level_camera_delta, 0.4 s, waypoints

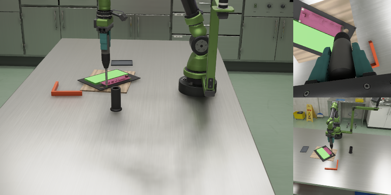R -173 511 1829, 0 100 -1, -19 -1 -98, 37. Camera 712, 0 38 92, 100 -1 0

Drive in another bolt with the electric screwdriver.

R500505500500500500491
